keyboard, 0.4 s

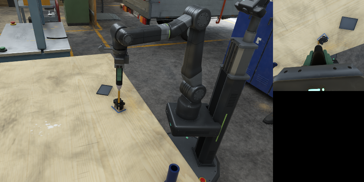R -56 496 901, 0 100 0, -5 0 100, 33. Base. Camera 1488, 3 54 84, 100 -6 0

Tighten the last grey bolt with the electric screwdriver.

> f12 w1 x33
